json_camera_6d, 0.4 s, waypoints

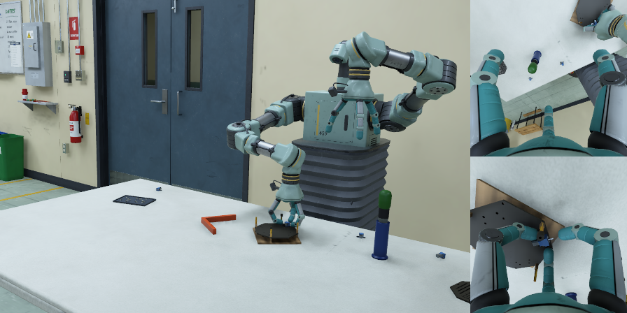R 183 235 1570, -3 98 19, 100 1 9, 36, tips 0 -26 132, 22 12 133, -22 13 133. L 352 -75 1334, -3 98 18, -81 -13 57, 142, tips 0 82 147, 71 -41 147, -71 -41 147. Base. Camera 538, 3 -98 -18
{"right": {"position": [0.183, 0.235, 1.570], "rotation": [-0.084, -0.190, 0.978, 0.996, 0.012, 0.088], "gripper": 0.036, "thumb": [0.000, -0.026, 0.132], "index": [0.022, 0.012, 0.133], "middle": [-0.022, 0.013, 0.133]}, "left": {"position": [0.352, -0.075, 1.334], "rotation": [-0.581, 0.134, -0.803, -0.814, -0.131, 0.566], "gripper": 0.142, "thumb": [0.000, 0.082, 0.147], "index": [0.071, -0.041, 0.147], "middle": [-0.071, -0.041, 0.147]}, "base": [0.000, 0.000, 0.000]}

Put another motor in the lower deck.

{"right": {"position": [0.186, 0.191, 1.562], "rotation": [-0.084, -0.189, 0.978, 0.996, 0.012, 0.087], "gripper": 0.035, "thumb": [0.000, -0.027, 0.132], "index": [0.022, 0.013, 0.133], "middle": [-0.022, 0.013, 0.133]}, "left": {"position": [0.352, -0.075, 1.334], "rotation": [-0.581, 0.134, -0.803, -0.814, -0.130, 0.566], "gripper": 0.142, "thumb": [0.000, 0.082, 0.147], "index": [0.071, -0.041, 0.147], "middle": [-0.071, -0.041, 0.147]}, "base": [0.000, 0.000, 0.000]}
